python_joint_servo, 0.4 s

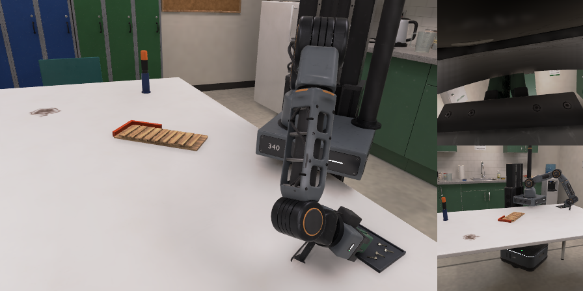R joints -14 63 87 46 79 25, 414 228 27, -66 57 -50, -65 -76 0, 6. Torso joints 480. Base. Camera 1028 218 469, -81 -43 -41, -48 88 3
arm.servo_j([-0.249, 1.096, 1.527, 0.806, 1.382, 0.428])
arm.gripper.move(0.006)
torso.move(0.480)
base.move(0.000, 0.000, 0.000)

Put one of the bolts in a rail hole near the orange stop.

arm.servo_j([-0.249, 1.061, 1.546, 0.804, 1.393, 0.439])
arm.gripper.move(0.000)
